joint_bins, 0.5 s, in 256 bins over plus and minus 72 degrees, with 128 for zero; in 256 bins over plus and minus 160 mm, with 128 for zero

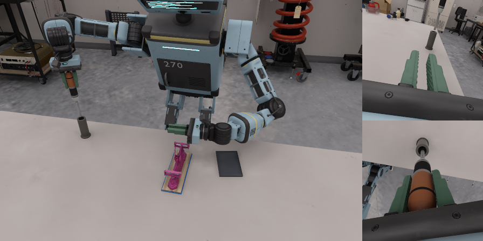R joints 153 74 -114 110 -77 98 8, 431 -411 281, 0 1 -100, 46 -89 -1, 30. L joints 55 37 -44 102 129 -43 100, 473 35 160, 8 -100 0, -100 -8 1, 14. Torso joints 408. Base. Camera 1321 291 861, -78 -20 -60, -24 97 0

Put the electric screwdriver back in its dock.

114 131 124 133 117 114 129 0 128 128 128 128 128 128 128 33 129 128 128 128
